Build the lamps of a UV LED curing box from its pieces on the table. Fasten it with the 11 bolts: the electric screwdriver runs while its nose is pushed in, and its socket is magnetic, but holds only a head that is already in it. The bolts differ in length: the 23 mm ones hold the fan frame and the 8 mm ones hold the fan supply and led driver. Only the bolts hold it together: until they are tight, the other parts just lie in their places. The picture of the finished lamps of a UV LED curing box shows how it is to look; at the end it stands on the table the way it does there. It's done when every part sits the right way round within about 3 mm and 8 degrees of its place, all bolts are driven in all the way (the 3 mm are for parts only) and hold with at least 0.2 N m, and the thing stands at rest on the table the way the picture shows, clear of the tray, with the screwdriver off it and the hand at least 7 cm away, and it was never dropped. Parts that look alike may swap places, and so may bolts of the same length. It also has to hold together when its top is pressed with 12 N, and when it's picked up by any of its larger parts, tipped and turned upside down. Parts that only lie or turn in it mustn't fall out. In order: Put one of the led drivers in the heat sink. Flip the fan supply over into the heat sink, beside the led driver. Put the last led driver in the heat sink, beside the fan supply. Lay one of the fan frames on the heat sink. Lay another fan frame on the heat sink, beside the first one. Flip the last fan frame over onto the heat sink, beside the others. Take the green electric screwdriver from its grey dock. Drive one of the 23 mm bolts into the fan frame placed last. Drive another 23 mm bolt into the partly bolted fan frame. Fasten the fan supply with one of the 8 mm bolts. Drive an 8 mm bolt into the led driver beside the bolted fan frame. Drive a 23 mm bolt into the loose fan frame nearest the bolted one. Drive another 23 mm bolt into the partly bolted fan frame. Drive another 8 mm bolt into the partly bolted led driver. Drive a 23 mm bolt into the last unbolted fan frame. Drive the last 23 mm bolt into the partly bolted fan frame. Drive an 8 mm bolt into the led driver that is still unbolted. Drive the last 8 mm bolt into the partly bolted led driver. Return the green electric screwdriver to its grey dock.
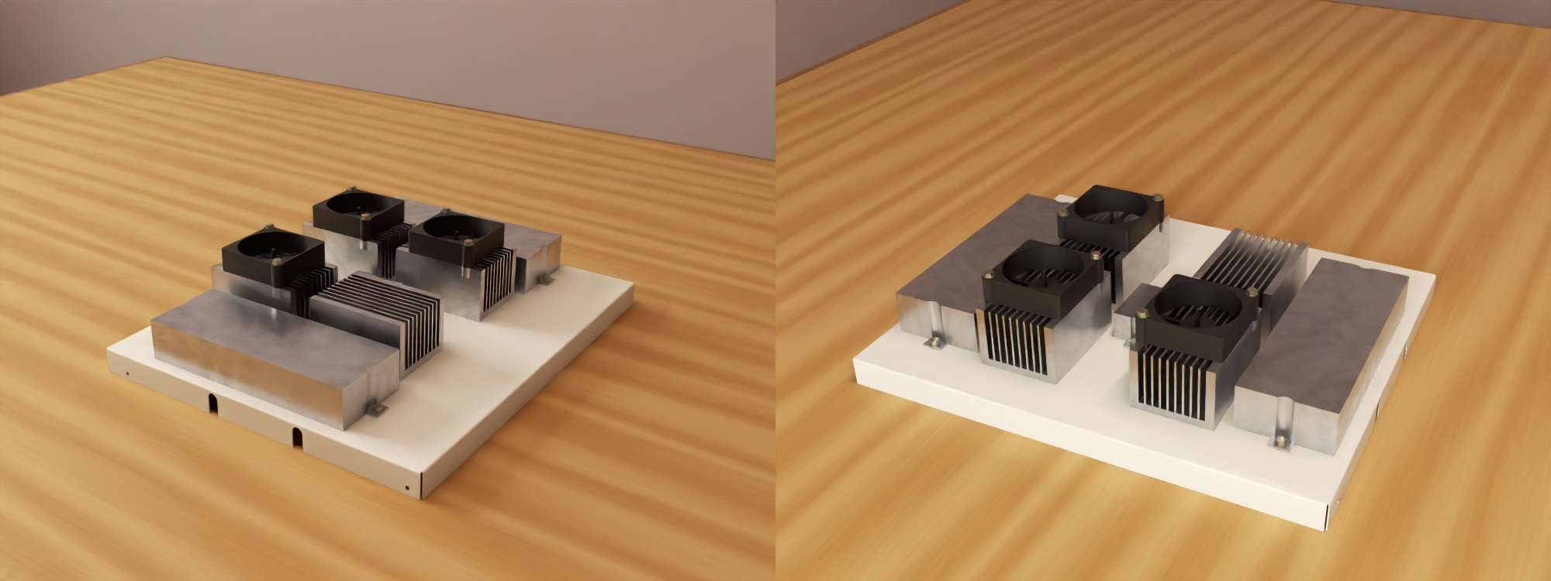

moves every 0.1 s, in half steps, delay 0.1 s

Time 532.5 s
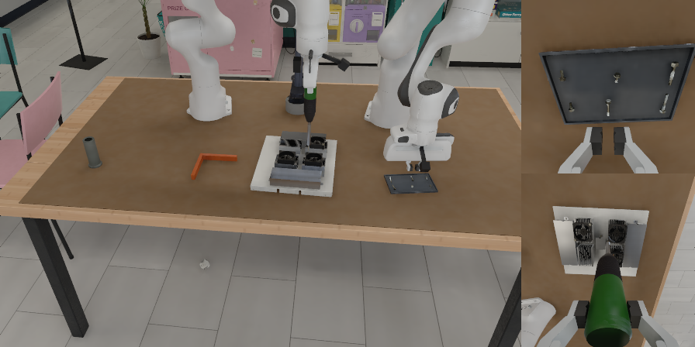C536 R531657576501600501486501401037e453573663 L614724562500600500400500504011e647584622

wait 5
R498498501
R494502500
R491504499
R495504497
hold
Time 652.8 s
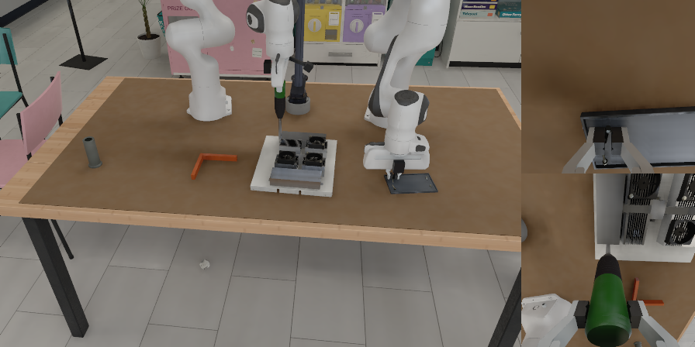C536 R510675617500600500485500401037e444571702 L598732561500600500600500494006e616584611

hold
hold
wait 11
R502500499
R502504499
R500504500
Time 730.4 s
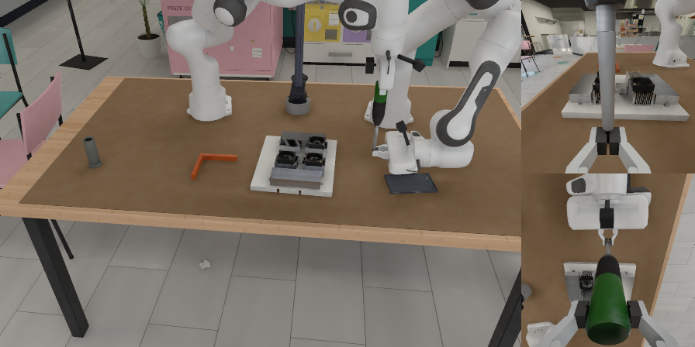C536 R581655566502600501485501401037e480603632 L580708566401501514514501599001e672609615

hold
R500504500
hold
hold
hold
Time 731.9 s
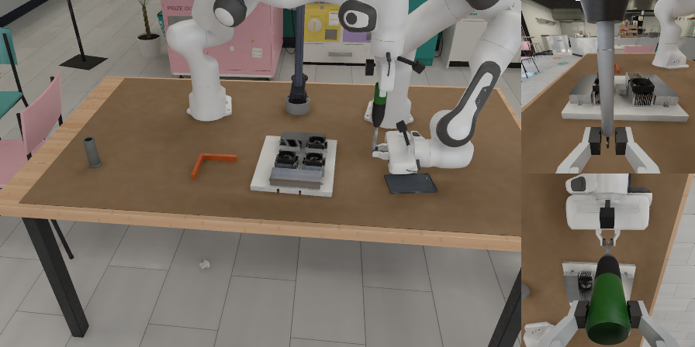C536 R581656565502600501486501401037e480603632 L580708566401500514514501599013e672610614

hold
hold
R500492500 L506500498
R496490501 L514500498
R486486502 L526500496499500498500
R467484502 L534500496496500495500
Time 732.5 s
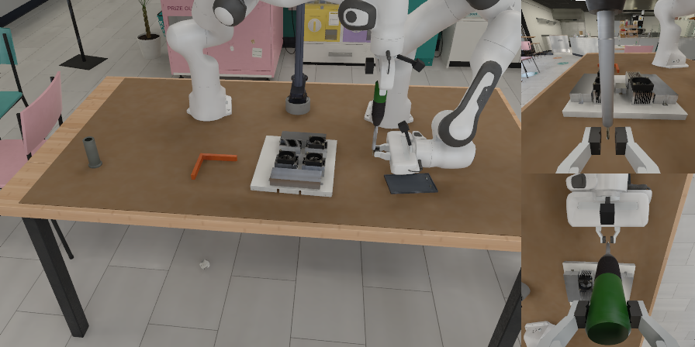C536 R581655566502600501486501401037e480603632 L582708566401501514514501599013e672609615

R442486501 L536504495489502491500e501484516
R420492500 L536506495483504486503
R404496501 L530508495477504480500
R394498502 L525506494474504477500
R394496503 L522506495471504475497
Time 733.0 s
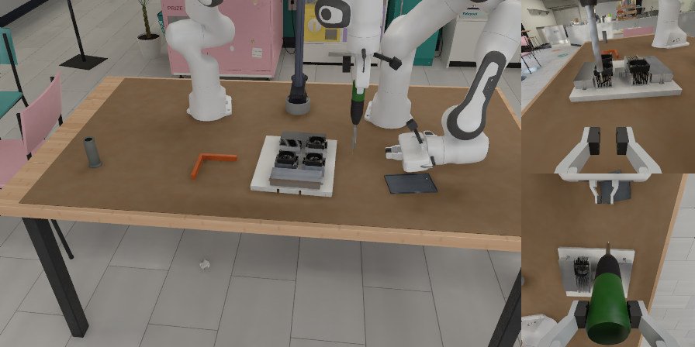C536 R562653566502600500486500401037e467590637 L591709564402515515517513598016e671604619

R396498503 L524508495471504473500
R396498503 L524508495473508473500
R397498505 L522508495473510475500
R399500504 L522506495473510475500
R404504502 L524506495473510475500
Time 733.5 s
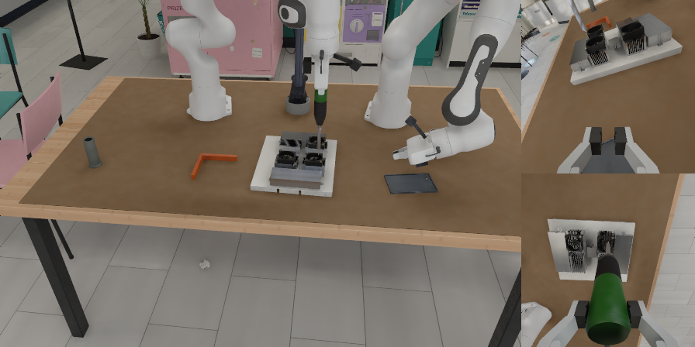C536 R535654567503600500486501401037e453577651 L597711563409540514528532590012e663594622

R416508501 L524506495475512472500
R439506500 L525508494475512474503
R465504501 L524506495475514474500e470474511
R484504501 L524508497477516474500
L524508495477516472500
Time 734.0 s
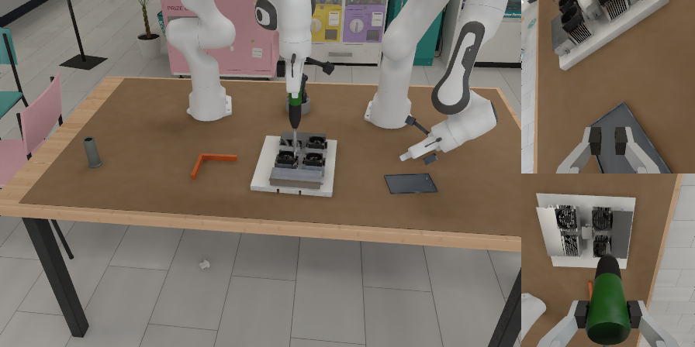C536 R519656567502600500486501401037e450573661 L603713562423563512547543577015e655586625

L525508492479516473497
L523506493479518473500
R500498500 L523506493479520473500
L523506493481520472500
L525506492483520472500
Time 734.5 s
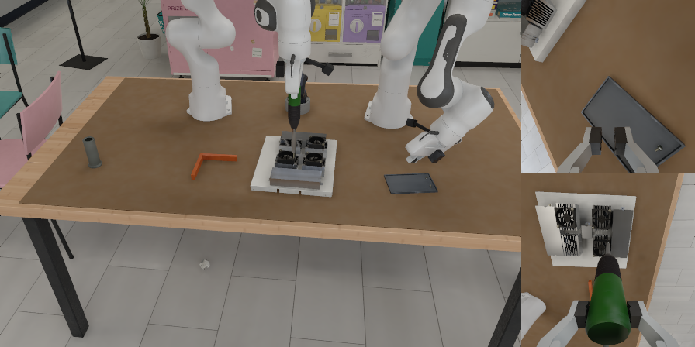C536 R518656567502600500486501401037e450573661 L610715560442581509569543558012e646581627

L525506492483522472500
L527506492483522474500
L525506494485522473503
L526506496487522473500
L524506497489524472497
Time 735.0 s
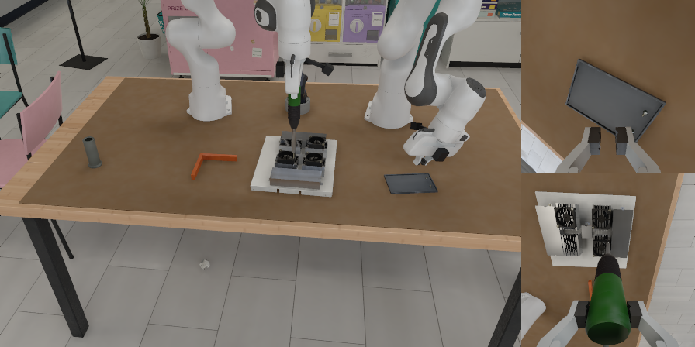C536 R518656567502600500486501401037e450573662 L616716558465594506588530537015e638578627

L526506496489524472500
L524506497489524472500
L525508499491524471500
L520514498492522475500
L516520499493518479500
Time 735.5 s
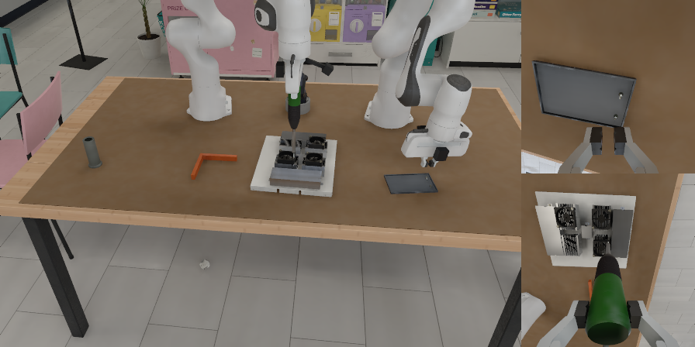C536 R518656567502600500486501401037e450573662 L623718557491600502599509514011e632577626

L512526498495512485500
L508526498497506490500
L504522499
L503516501
hold
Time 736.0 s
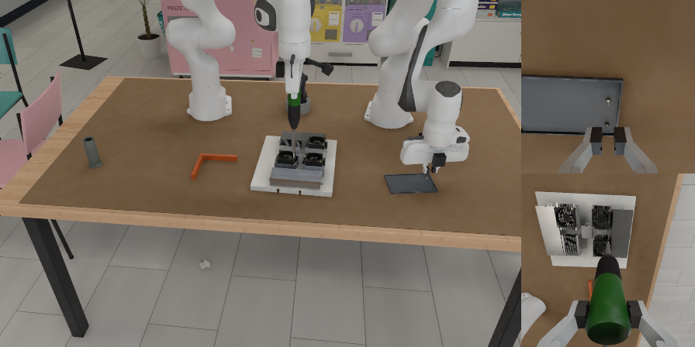C536 R518656567502600500486501401037e450573662 L625724557500600499600500506011e631580620

hold
L500500500
hold
hold
hold
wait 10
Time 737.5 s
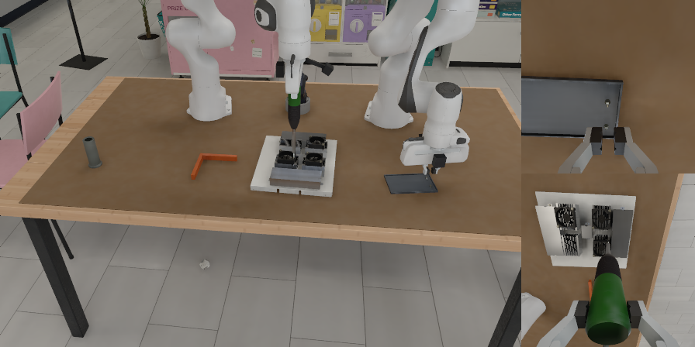C536 R518656567502600500486501401037e450573661 L625724557500600499600500506011e632581619

hold
hold
hold
hold
hold
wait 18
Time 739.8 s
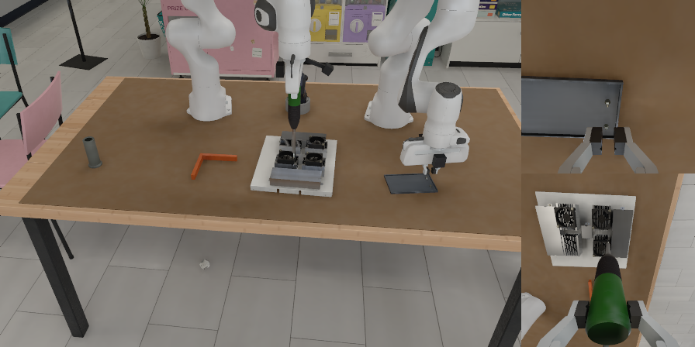C536 R518656567502600500486501401037e450573662 L625724557500600499600500506011e632581619

hold
hold
R497498499
R495502497
R492506496
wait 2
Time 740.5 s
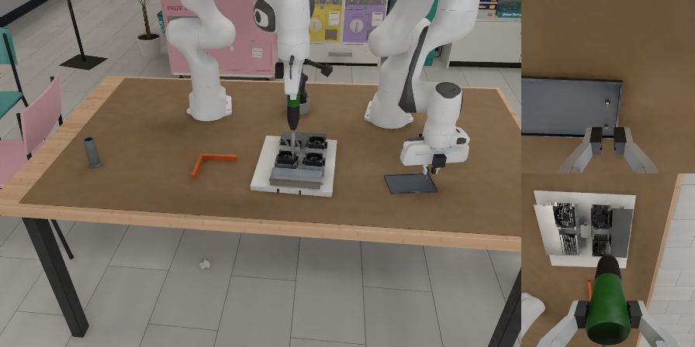C536 R517657566502600500486501401037e450573661 L625724557500600499600500506011e632581619

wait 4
R500498500
R500502500
R500504500
R500504500
R500502500
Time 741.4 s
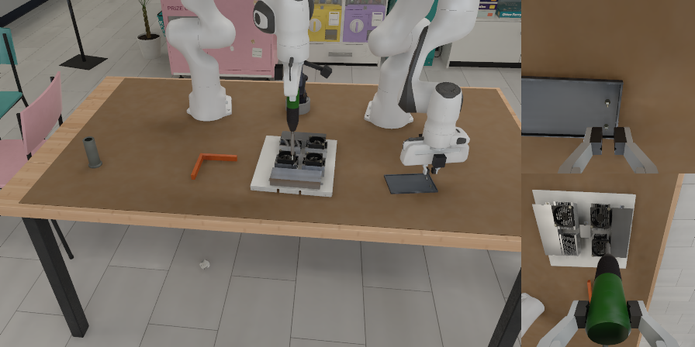C536 R517658566502600500486501401037e450573661 L625725557500600499600500506011e632581619

R500504500
R500504500
R500504500
hold
hold
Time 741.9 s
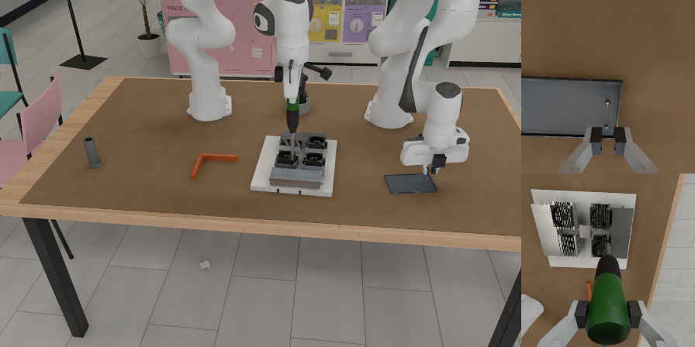C536 R517660566502600500486501401037e450573660 L625724557500600499600500506011e632581619

hold
hold
hold
hold
hold
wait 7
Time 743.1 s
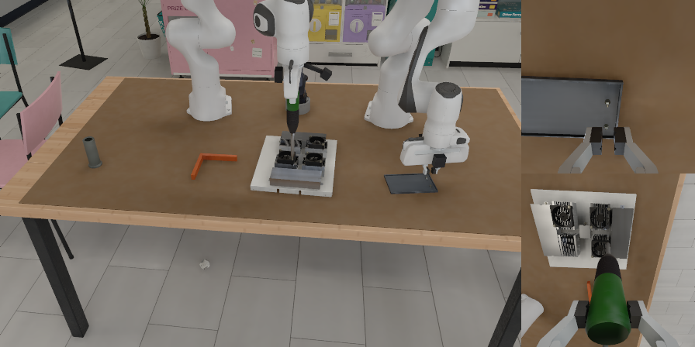C536 R517660566502600500486501401037e450573660 L625724557500600499600500506011e632581619

hold
hold
hold
hold
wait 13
R500498500 L499504503501502496500
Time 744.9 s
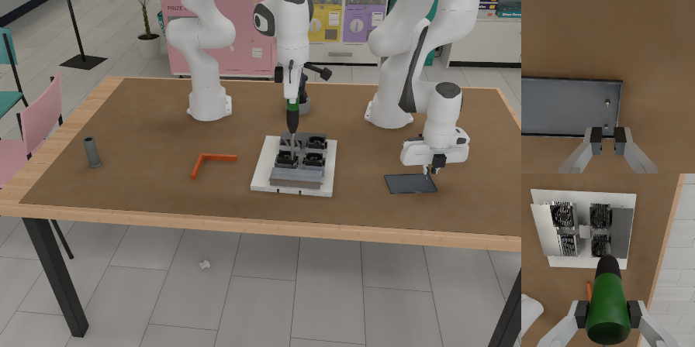C536 R517660566502600500486501401037e450573660 L625724557500600499600500506011e632581619

R500500500 L500508506500502492500
R501504502 L499516509500500487500
R503508501 L499522511502500485500
R503506501 L497524511502502485500
R502504499 L500522508500502487500
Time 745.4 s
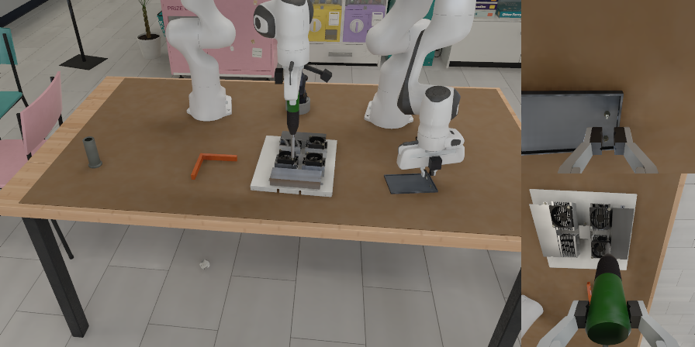C536 R518661567502600500486501401037e450573660 L625728559510600500599490505011e628582616

L499516504
L500512500501500497500
hold
L500504500
hold
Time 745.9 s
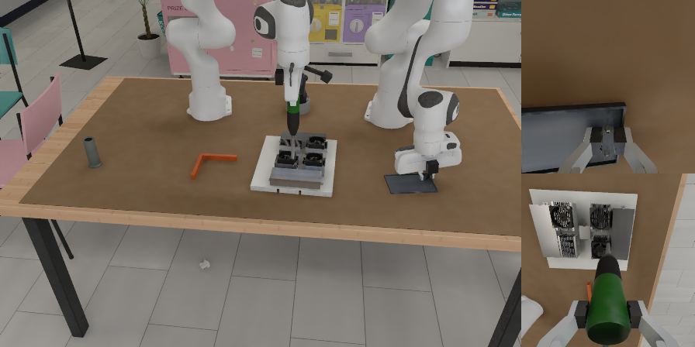C536 R518662566502600501486501401037e450573659 L625732560514599501599486505011e625584612

R500498500
R500498500498500501500 L498500501
L496500499
R500500500 L496500499
R500500500 L496500499
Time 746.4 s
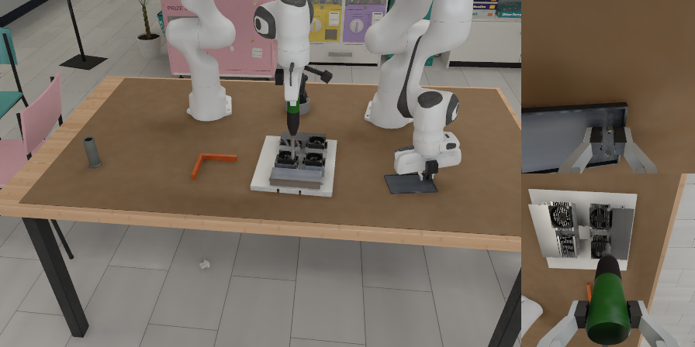C536 R518662567502600500486500401037e450573659 L624732559514599501599486505011e625584612

L496500501
hold
L498500501499500503500
L500500500499500504500
L500500500500500508500
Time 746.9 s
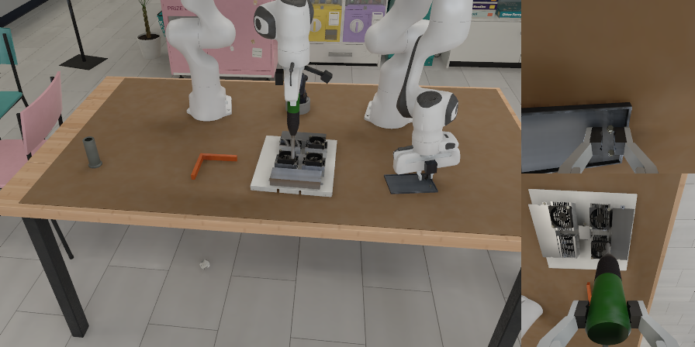C536 R518662567502600500486500401037e450573659 L624732560513599500599487505011e625584612

L500502500499500511500
L500502500498500513500
L500502500498500515500
L502500499500500513500
L500500500
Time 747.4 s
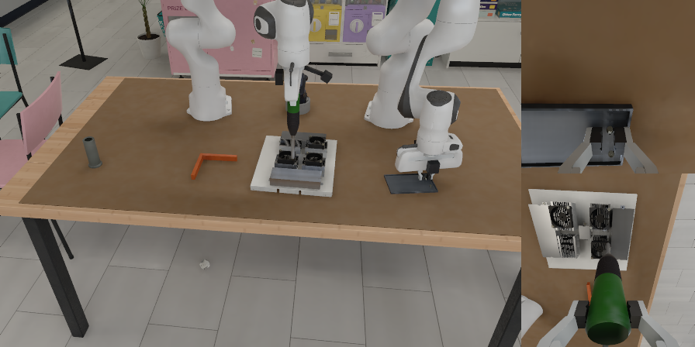C536 R518662567502600500486500401037e450573659 L624732560502600499600498505011e630585612

hold
hold
hold
L500500500501500502496
hold
hold
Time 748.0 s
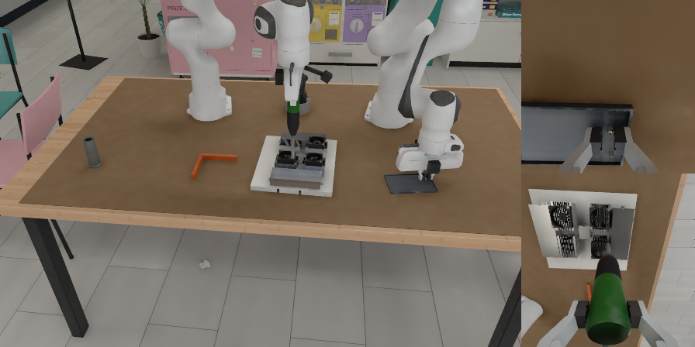C536 R518662567502600500486500401037e450573659 L624732560500600500600500505007e633585613

L500500500500500500497
L500500500
hold
hold
hold
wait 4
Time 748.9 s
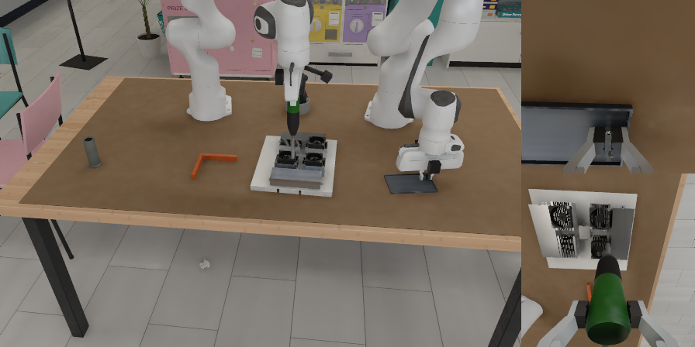C536 R518662567502600500486500401037e450573659 L624732560500600500600500505006e633585613

L498500501
L496498501
L496498499
L495498497
L493500498
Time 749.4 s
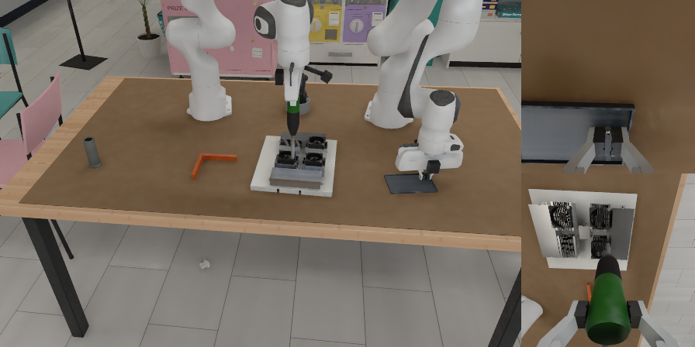C536 R518662567502600500486500401037e450573659 L623732559500600500600500505006e633585613

L494500500
L496500501500500500504
L500500500
hold
hold
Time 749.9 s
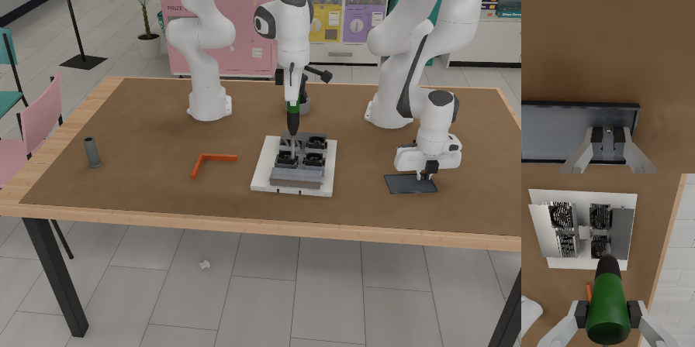C536 R518662567502600500486500401037e450573659 L622732559500600500600500505010e632585613

hold
hold
hold
hold
hold
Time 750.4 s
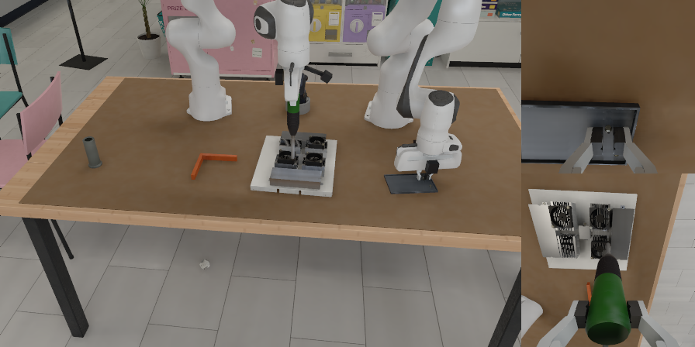C536 R518662567502600500486500401037e450573659 L622732559500600500600500505010e632585613

hold
hold
hold
hold
hold
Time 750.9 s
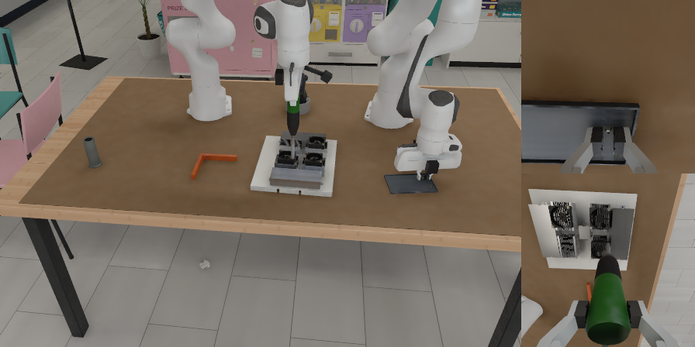C536 R518662567502600500486500401037e450573659 L622732559500600500600500505010e632585613

hold
hold
hold
hold
hold
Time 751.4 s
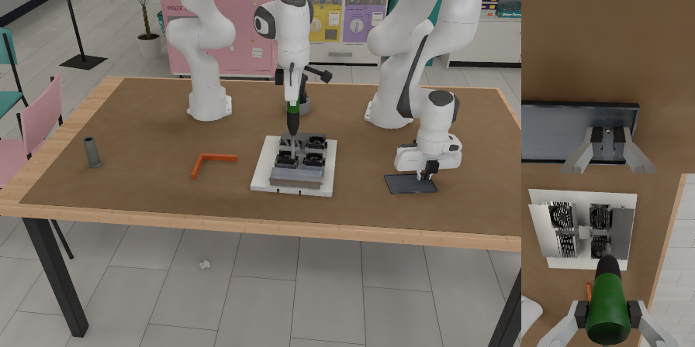C536 R518662567502600500486500401037e450573659 L622732559500600500600500505010e632585613

hold
hold
hold
hold
hold
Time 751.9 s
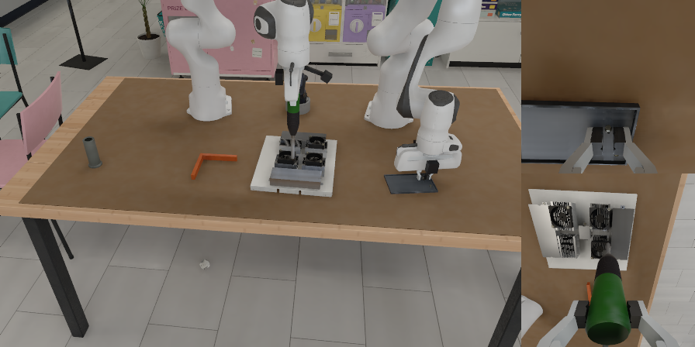C536 R518662567502600500486500401037e450573659 L622732559500600500600500505010e632585613

hold
hold
hold
hold
hold
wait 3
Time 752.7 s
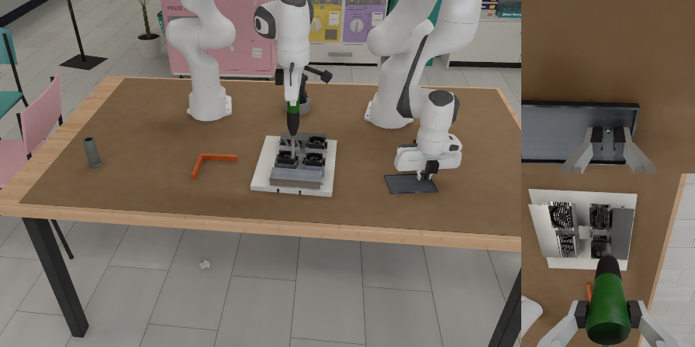C536 R518662567502600500486500401037e450573659 L622732559500600500600500505010e632585613

hold
hold
hold
hold
hold
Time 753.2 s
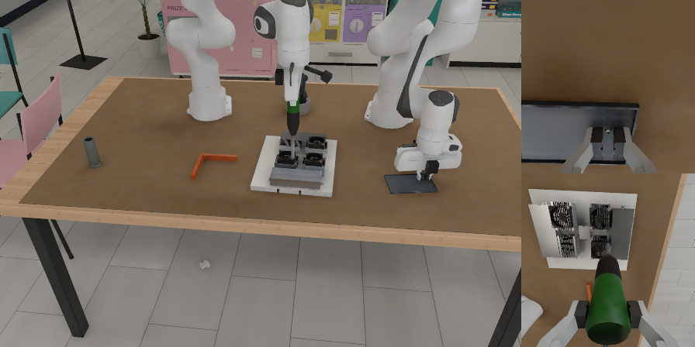C536 R518662567502600500486500401037e450573659 L622732559500600500600500505010e632585613

hold
hold
hold
hold
hold
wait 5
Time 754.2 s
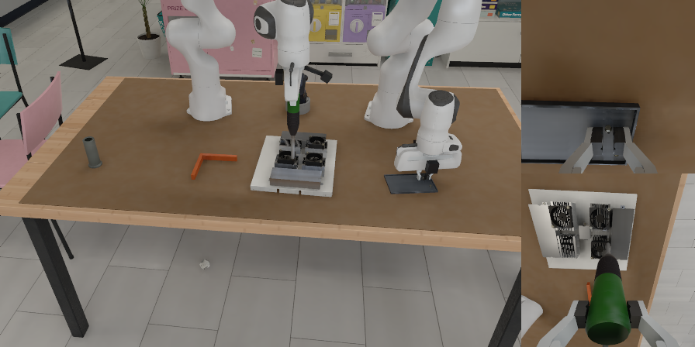C536 R518662567502600500486500401037e450573659 L622732559500600500600500505010e632585613

hold
hold
hold
hold
hold
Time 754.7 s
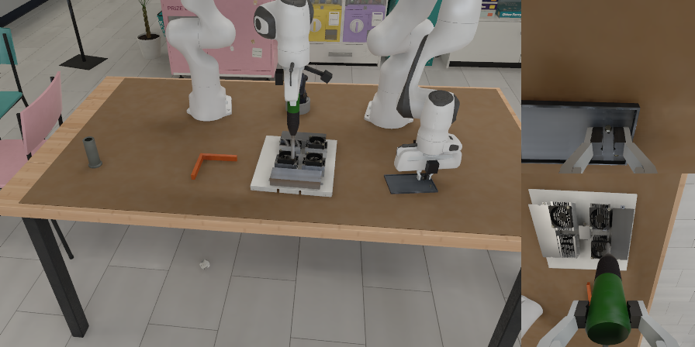C536 R518662567502600500486500401037e450573659 L622732559500600500600500505010e632585613

hold
hold
hold
hold
hold
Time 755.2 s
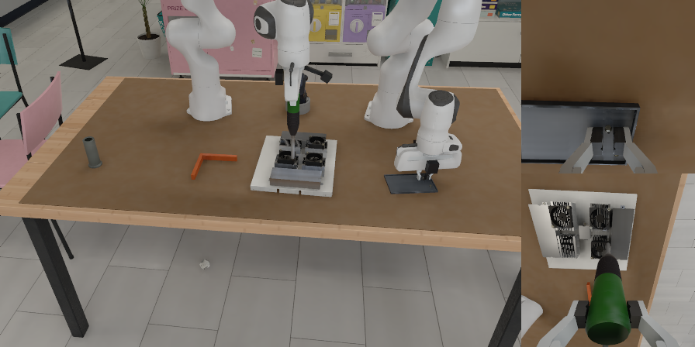C536 R518662567502600500486500401037e450573659 L622732559500600500600500505010e632585613

hold
L499500498
R500498500 L501498496
L500498494500498500500
R500496500 L501498491500496500500
L501500491500496500500
L501502491
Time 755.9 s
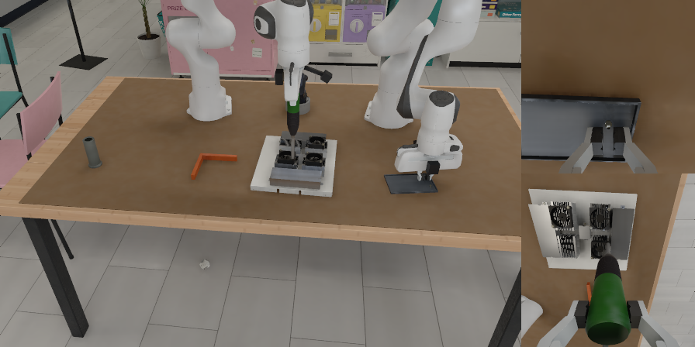C536 R518662567502600500486500401037e450573660 L622731558500600500600500506010e632585613

L501504496
L499504498
L500502500
R500498500 L498502501
hold
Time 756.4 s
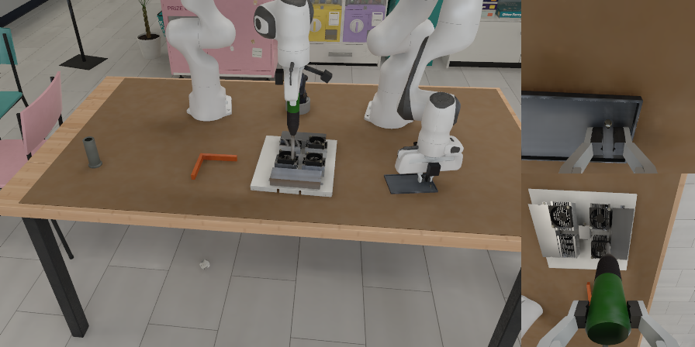C536 R518662567502600500486500401037e450573660 L622732557500600500600500507010e632586612

hold
R500500500
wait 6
R500502500
hold
hold
hold
hold
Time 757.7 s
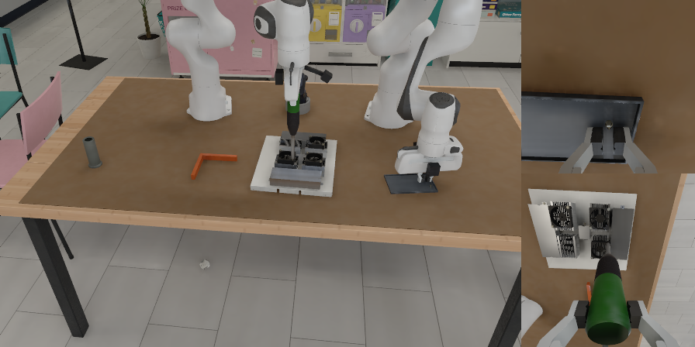C536 R518662567502600500486500401037e450573660 L622732557500600500600500507010e632586612

hold
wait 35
L500500500500498500497
L500500500500498500507
hold
hold
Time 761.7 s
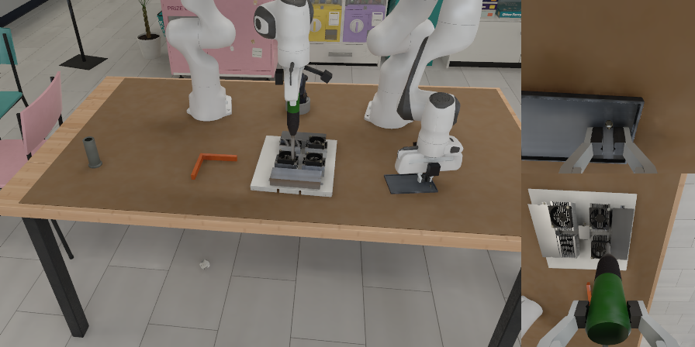C536 R518662567502600500486500401037e450573660 L622732557500600500600500508010e632586612

L500500500500500500497
hold
hold
hold
hold
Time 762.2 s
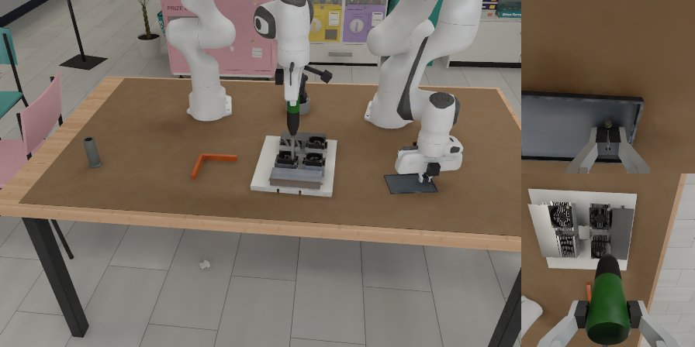C536 R518662567502600500486500401037e450573660 L622732557500600500600500508002e632586612

hold
hold
hold
hold
hold
hold
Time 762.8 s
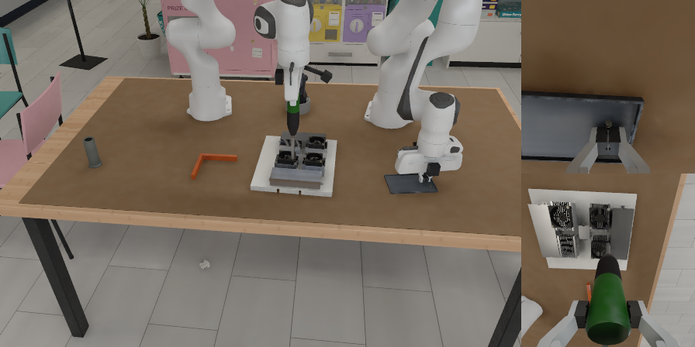C536 R518662567502600500486500401037e450573660 L622732557500600500600500508002e632586612

hold
hold
R500500500 L500496500
R502500499 L500492500
R503498501 L502480499
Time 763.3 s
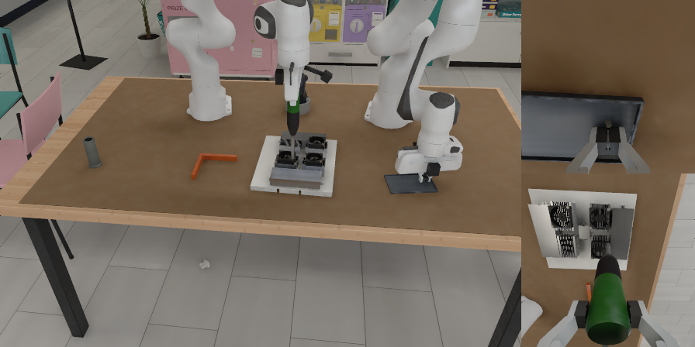C536 R518662567502600500486500401037e450573660 L622732557500600500600500508002e632585612

R503496501 L501466502
L498456501501496504500
L494454500503492510500
R500496500 L488462502505486517500
L480474504507480523500e525492528
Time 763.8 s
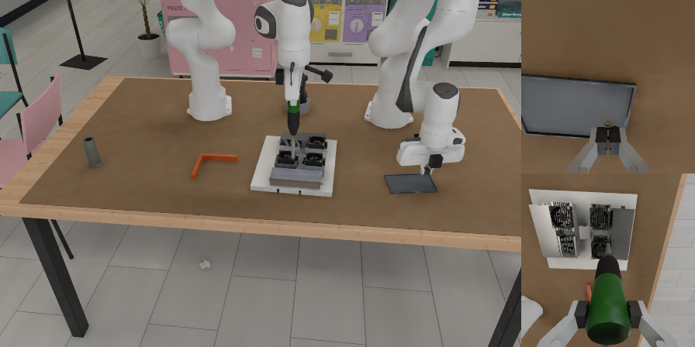C536 R518662567502600500486500401037e450573660 L622723557497600500599503511002e632580620

L476486503508476527500
R500498500 L475490501509476529500
L473492502509476529500
L474492504511474528500
R502498499 L476492505513476529500
